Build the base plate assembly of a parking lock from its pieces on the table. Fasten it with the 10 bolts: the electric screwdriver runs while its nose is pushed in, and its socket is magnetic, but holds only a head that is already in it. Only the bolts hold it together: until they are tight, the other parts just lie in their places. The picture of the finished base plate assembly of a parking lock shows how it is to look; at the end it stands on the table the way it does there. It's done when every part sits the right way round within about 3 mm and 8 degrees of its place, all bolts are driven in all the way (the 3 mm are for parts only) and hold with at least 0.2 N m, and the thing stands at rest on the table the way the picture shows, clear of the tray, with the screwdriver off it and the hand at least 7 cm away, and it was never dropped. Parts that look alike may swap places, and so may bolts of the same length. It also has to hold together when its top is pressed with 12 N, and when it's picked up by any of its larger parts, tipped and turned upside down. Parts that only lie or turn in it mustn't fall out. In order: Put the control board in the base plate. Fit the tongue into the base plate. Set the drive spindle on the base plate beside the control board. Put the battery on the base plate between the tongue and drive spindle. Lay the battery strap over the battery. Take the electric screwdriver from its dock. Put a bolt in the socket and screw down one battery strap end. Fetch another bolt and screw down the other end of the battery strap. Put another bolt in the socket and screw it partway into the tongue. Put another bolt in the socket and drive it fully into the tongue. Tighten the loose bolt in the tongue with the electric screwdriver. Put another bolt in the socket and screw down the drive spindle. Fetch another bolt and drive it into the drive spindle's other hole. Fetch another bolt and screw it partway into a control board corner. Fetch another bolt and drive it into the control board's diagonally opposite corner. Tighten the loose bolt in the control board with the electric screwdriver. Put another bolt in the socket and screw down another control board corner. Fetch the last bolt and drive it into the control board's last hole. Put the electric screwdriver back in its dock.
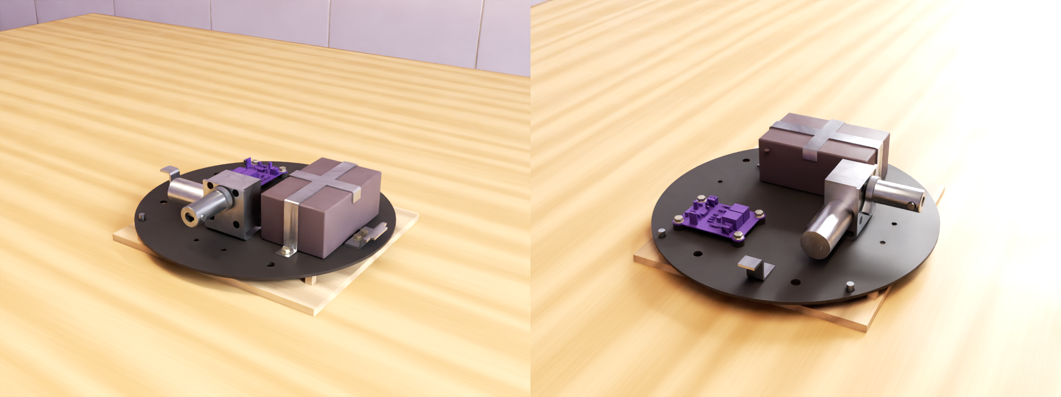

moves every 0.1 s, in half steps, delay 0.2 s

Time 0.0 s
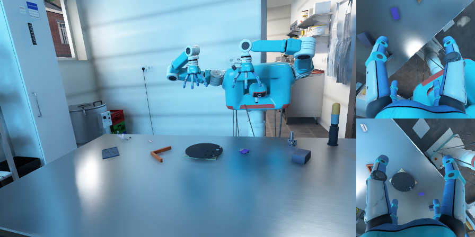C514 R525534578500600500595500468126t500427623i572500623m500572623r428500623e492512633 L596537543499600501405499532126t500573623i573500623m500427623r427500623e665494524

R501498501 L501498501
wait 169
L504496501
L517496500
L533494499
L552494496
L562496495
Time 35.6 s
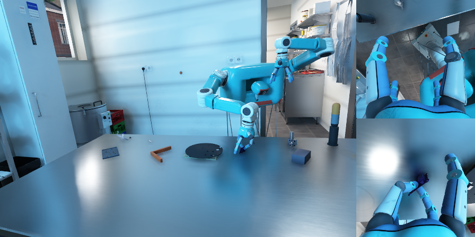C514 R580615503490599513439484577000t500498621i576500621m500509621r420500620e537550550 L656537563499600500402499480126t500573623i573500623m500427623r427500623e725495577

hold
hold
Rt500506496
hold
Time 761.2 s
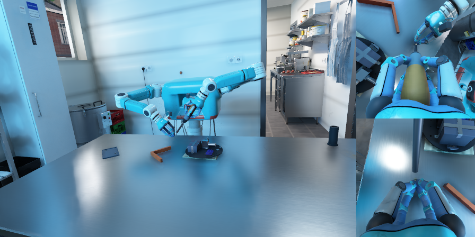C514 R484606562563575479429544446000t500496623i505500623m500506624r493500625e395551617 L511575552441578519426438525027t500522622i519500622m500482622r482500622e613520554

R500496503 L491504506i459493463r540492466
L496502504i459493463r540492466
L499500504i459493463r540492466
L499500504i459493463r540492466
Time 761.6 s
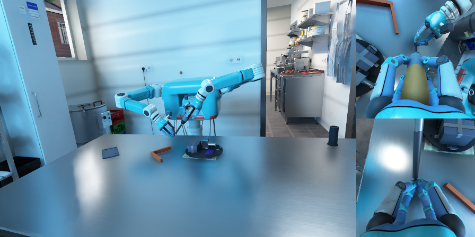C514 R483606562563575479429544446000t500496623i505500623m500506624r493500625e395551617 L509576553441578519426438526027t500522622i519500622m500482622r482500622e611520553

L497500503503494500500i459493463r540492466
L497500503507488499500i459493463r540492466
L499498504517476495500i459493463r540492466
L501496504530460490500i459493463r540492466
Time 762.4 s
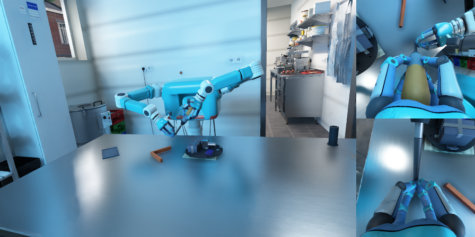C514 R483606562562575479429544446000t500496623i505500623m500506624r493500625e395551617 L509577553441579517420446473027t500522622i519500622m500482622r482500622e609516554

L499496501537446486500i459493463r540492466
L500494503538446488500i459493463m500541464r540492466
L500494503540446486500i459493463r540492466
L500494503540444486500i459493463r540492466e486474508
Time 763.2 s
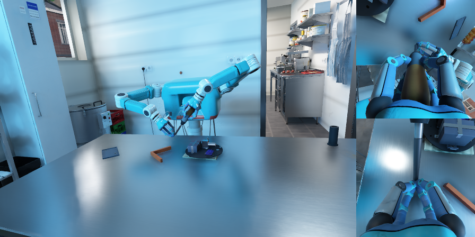C514 R483606562562575479429544446000t500496623i505500623m500506624r493500624e395551617 L508577554442580516439471427027t500522622i519500622m500482622r482500622e606509555

L501496501460556514500i459493463m500541464r540492467
L501496501462556515500i459493463r540492467
L501496501462554515500i459493463r540492466
L501496501460554514500i459493463m500541463r540492466
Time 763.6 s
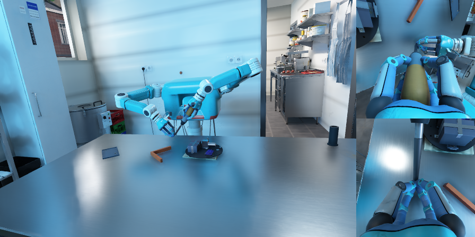C514 R483606562562575479429544446000t500496623i505500623m500506624r493500625e395551617 L508577553441579517421447470027t500522622i519500622m500482622r482500622e609515554

L501496501460556514500i459493463r540492466e507518496
R499496501 L503498500462554515500i459493463m500541464r540492467
R497498503 L503496500462554515500i459493463r540492467
R497500503 L501496501460556514500i459493463r540492467
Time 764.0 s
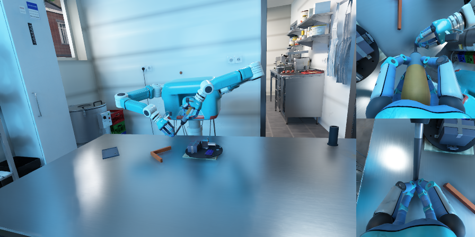C514 R483606562563575479429544446000t500496623i505500623m500506624r493500624e395551618 L509577553440578518423438514027t500522622i519500622m500482622r482500622e611520553

R494502503 L500494500460556514500i459493463m500541463r540492466
R493506504 L501496499463554514500i459493463r540492466
R490510504 L503494500465550512500i459493463r540492466
R489512506t500514491 L503494500466546511500i459493463m500541464r540492466e501510499
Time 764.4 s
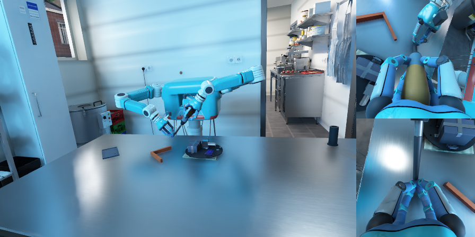C514 R482608562562575479429544446000t500496623i505500623m500506624r493500625e395552618 L509577552440578520449443565027t500522622i519500622m500482622r482500622e612525552

R483510508 L501496501477532508500i459493463r540492467
R476506510 Li459493463r540492467
R472502511 L500496503499502501500i459493463r540492466
R470500512 L500494503i459493463r540492466
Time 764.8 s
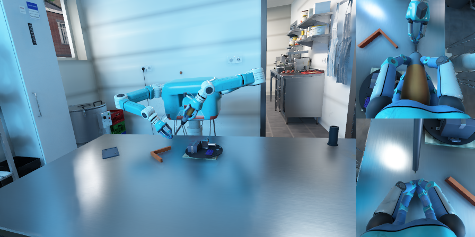C514 R478610563562575479429544446000t500496623i505500623m500506624r493500625e392553621 L509577552441578521465451580027t500522622i519500622m500482622r481500622e612527551

R480498508 Li459493463r540492466
Li459493463r540492466
R500496503 Li459493463r540492466
Li459493463r540492466
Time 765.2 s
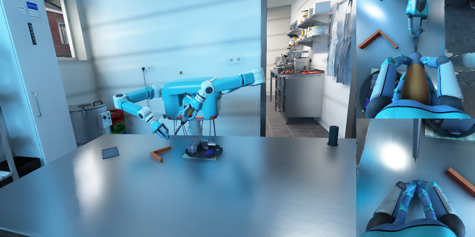C514 R474610565563575479429544446000t500496623i505500623m500506624r493500625e390553625 L509577552440578521465451580027t500522622i519500622m500482622r482500622e612527551

Li459493463r540492466
Li459493463r540492466
Li459493463r540492466
Li459493463r540492466
Li459493463r540492466
L501496501i459493463r540492466
Li459493463r540492466
Li459493463r540492466
Li459493463r540492466
Li459493463r540492466
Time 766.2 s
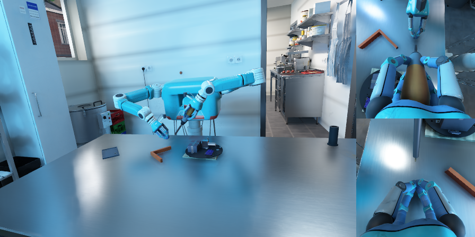C514 R474610565563575479429544446000t500496623i505500623m500506624r493500625e390553625 L509577552440578521465451580027t500522622i519500622m500482622r482500622e612527551

Li459493463r540492466
Li459493463r540492466
Li459493463r540492466
Li459493463r540492466
Li459493463r540492466
Li459493463r540492466
Li459493463r540492466
Li459493463r540492466
Li459493463r540492466
Li459493463r540492466
Li459493463r540492466
Li459493463r540492466
Li459493463r540492466
Li459493463r540492466
Li459493463r540492466
Li459493463r540492466
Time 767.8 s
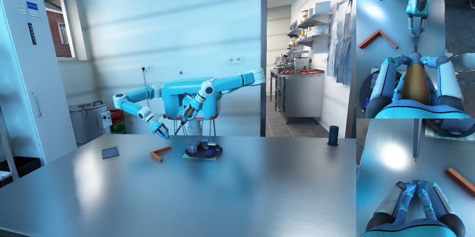C514 R474610565563575479429544446000t500496623i505500623m500506624r493500625e390553625 L509577552440578521465451580027t500522622i519500622m500482622r482500622e612527551

Li459493463r540492467
Li459493463r540492467
Li459493463r540492466
Li459493463r540492466
Li459493463r540492466
Li459493463r540492467
Li459493463r540492467
Li459493463r540492466
Li459493463r540492466
Li459493463r540492466
Li459493463r540492467
Li459493463r540492467
Li459493463r540492466
R499496501i481500487m500478485 L501494501i459493463r540492466
R489492503501504499500t500508494i487500491m500485490r517500489 L509484497499498499500i459493463r540492466
R472488503506510500500t500497498i500500497m500498496r503500495 L517472489499496496500i459493463r540492467
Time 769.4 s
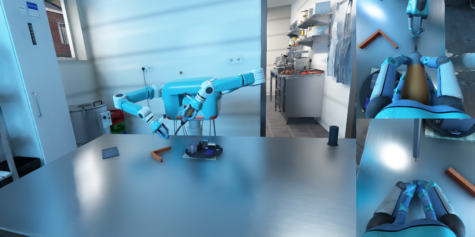C514 R474610565563575479429544446000t500496623i505500623m500506624r493500625e390553625 L509577552441578521465451580027t500522622i519500622m500482622r481500622e612527551

R453490495516528502500t500490500i509500500m500507499r493500498 L527464473500488489500i459493463r540492467
R437492484525548503500t500490501i509500501m500508500r492500499 L536460454502480482500i459493463r540492466
R424492477533562502500t500493501r494500500e490462515 L543458444500474477500i459493463r540492466
R414492472535568502500i504500501 L547458437499470473500i459493463r540492467
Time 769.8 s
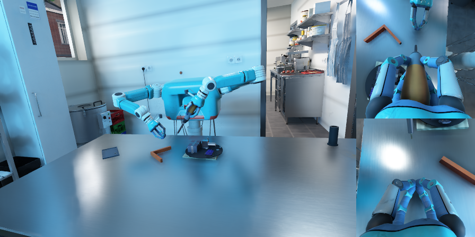C514 R464609563557578475419549467009t500488623i511500622m500511623r489500622e387549629 L514571546446582516454455576027t500522622i519500622m500482622r481500622e614522553

R411494472537570503500 L550464431499466470500i459493463r540492467
R411496472540572503500 L550476428500466469500i459493463r540492467
R411494469540572503500 L552486427500466469500i459493463r540492466
R413492471538570502500 L552492427499466467500i459493463r540492466
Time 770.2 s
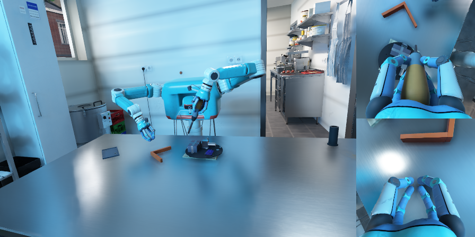C514 R442608555539588473418547534016t500486623i514500623m500515624r486500623e386542630 L527565528465594504425470559027t500522622i519500622m500482622r482500622e613515555

R415492471537570503500 L553494428499466467500i459493463m500541463r540492467e467482498
R414494469538572505500e520482469 L552498430499468470500i459493463r540492467
R414494469540572503500 L542512442499474476500i459493463r540492467
R415492468537570503500 L526526461497482483500i459493463r540492466
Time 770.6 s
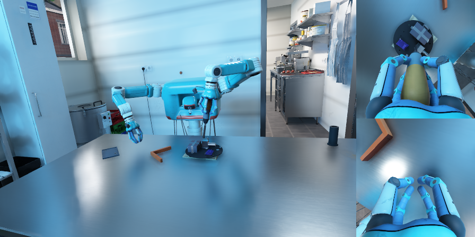C514 R425608549526595481445530578016t500486623i514500623m500515624r486500623e389539626 L538565514485599498410487541027t500522622i519500622m500482622r482500622e607512554

R417496472535566502500 L509534480499490490500i459493463r540492467
R421496474534562503500 L499532493i459493463r540492467
R432500477528554503500 L497524497i459493463r540492467
R446506480523544503500 L499518499i459493463r540492467
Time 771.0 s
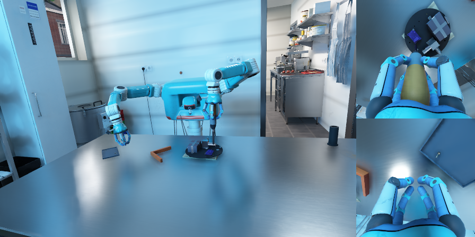C514 R406607542519598497491504600016t500486623i514500623m500515624r486500623e397540615 L541572508494600497406495532027t500522622i519500622m500482622r482500622e603515552

R462514487514530503500 L499512501i459493463r540492467
R482520496507514501500 Li459493463r540492467
R492514500 Li459493463r540492467
R499504501 Li459493463r540492467
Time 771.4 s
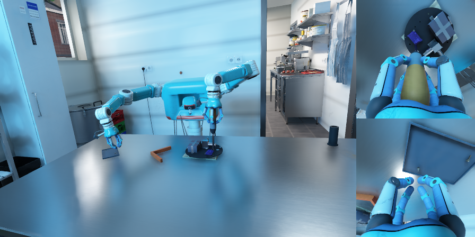C514 R398611539519598505515492599016t500486623i514500623m500515624r486500623e407546606 L541576507494600497406495532027t500522622i519500622m500482622r482500622e603516552

Li459493463r540492467
R500498503 Li459493463r540492467
Li459493463r540492467
Li459493463r540492467
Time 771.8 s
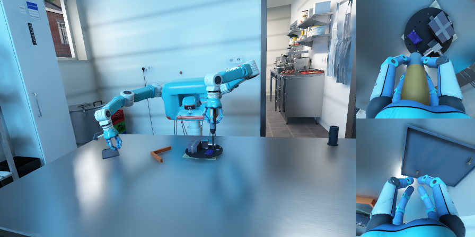C514 R397612539518598505515492599016t500486623i514500623m500515624r486500623e408547605 L541576507493600497406495533027t500522622i519500622m500482622r482500622e603516552

Li459493463r540492467
Li459493463r540492467
Li459493463r540492467
Li459493463r540492467
Li459493463r540492467
Li459493463r540492467
Li459493463r540492467
Li459493463r540492467
Li459493463r540492467
Li459493463r540492467
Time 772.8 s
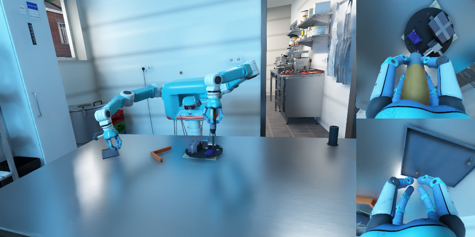C514 R397612539518598505515492599016t500486623i514500623m500515624r486500623e408547605 L541576507493600497406495533027t500522622i519500622m500482622r482500622e603516552

Li459493463r540492467
Li459493463r540492467
Li459493463r540492467
Li459493463r540492467
Li459493463r540492467
Li459493463r540492467
Li459493463r540492467
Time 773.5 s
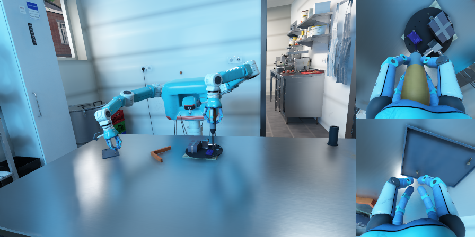C514 R397612539518598505515492599016t500486623i514500623m500515624r486500623e408547605 L541576507493600497406495533027t500522622i519500622m500482622r482500622e603516552

Li459493463r540492467
Li459493463r540492467
Li459493463r540492467
Li459493463r540492467
Li459493463r540492467
Li459493463r540492467
Li459493463r540492467
Li459493463r540492467
Li459493463r540492467
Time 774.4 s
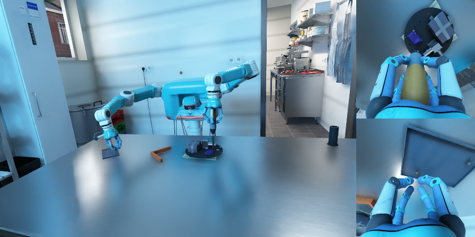C514 R397612539518598505515492599016t500486623i514500623m500515624r486500623e408547605 L541576507493600497406495533027t500522622i519500622m500482622r482500622e603516552

Li459493463r540492467
Li459493463r540492467
Li459493463r540492467
Li459493463r540492467
Li459493463r540492467
Li459493463r540492467
Li459493463r540492467
Li459493463r540492467
Li459493463r540492467
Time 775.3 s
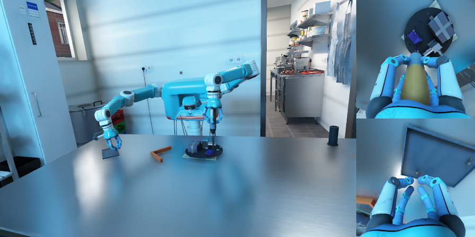C514 R397612539518598505515492599016t500486623i514500623m500515624r486500623e408547605 L541576507493600497406495533027t500522622i519500622m500482622r482500622e603516552

Li459493463r540492467
Li459493463r540492467
Li459493463r540492467
Li459493463r540492467
Li459493463r540492467
Li459493463r540492467
Li459493463r540492467
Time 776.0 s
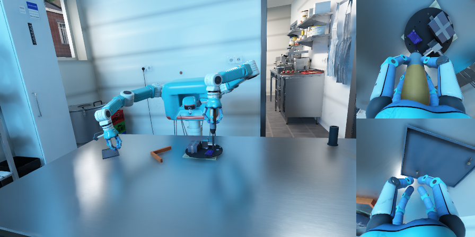C514 R397612539518598505515492599016t500486623i514500623m500515624r486500623e408547605 L541576507493600497406495533027t500522622i519500622m500482622r482500622e603516552

Li459493463r540492467
Li459493463r540492467
Li459493463r540492467
R499502501500490503500 L499496501i459493463r540492467
R496510504501478504500 L499498501i459493463r540492467
R499514504501482501500 Li459493463r540492467
R500514503 L501498501i459493463r540492467
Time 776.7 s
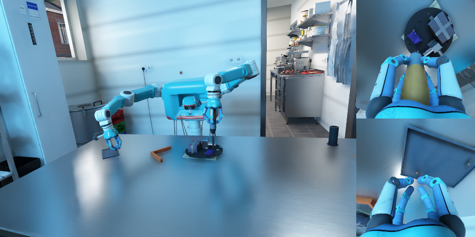C514 R397613539517598506510492599016t500486623i514500623m500515624r486500623e410548604 L541576507493600497406495533027t500522622i519500622m500482622r482500622e602516552

R501512504 L501498501i459493463r540492467
R500510503 L501498501i459493463r540492467
R499508501 L500498503i459493463r540492467
R500506503 L500498503i459493463r540492467
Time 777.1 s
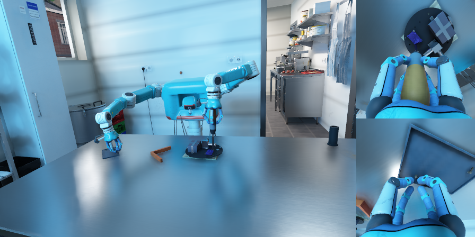C514 R397616539516598508504491600016t500486623i514500623m500515624r486500623e411551603 L541577507493600497406495533027t500522622i519500622m500482622r482500622e603517551

R500502503 L500498503i459493463r540492467
L500498503i459493463r540492467
L501498501i459493463r540492467
Li459493463r540492467
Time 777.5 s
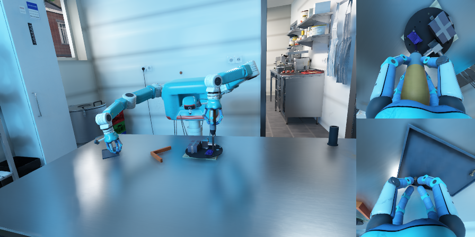C514 R397617539516598508504492600015t500486623i514500623m500514623r486500623e412552603 L541578507493600497406495533027t500522622i519500622m500482622r482500622e602517551

Li459493463r540492467
Ri501500500 Li459493463r540492467
Li459493463r540492467
Li459493463r540492467
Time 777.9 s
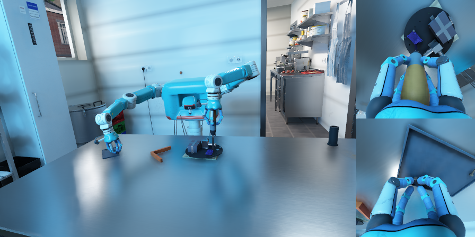C514 R397617539516598508504492600015t500486623i514500623m500514623r486500623e412552603 L541578507493600497406495533027t500522622i519500622m500482622r482500622e603517551

Li459493463r540492467
Li459493463r540492467
Rm500502500 Li459493463r540492467
Rm500502501 Li459493463r540492467
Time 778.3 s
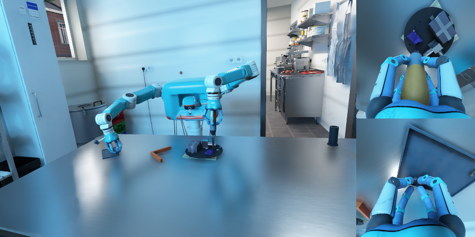C514 R397617539516598508504491600015t500486623i515500623m500514623r486500623e412552603 L541578507493600497406495533027t500522622i519500622m500482622r482500622e603517551

Li459493463r540492467
Li459493463r540492467
Li459493463r540492467
Li459493463r540492467
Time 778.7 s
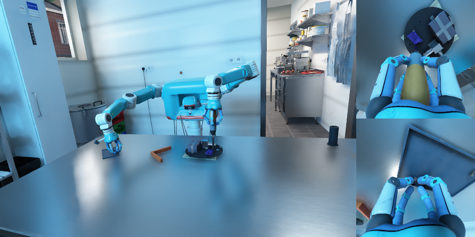C514 R397617539516598508504492600015t500486623i515500623m500514623r486500623e412552603 L541578507493600497406495533027t500522622i519500622m500482622r482500622e603517551

Li459493463r540492467
Li459493463r540492467
Li459493463r540492467
Li459493463r540492467
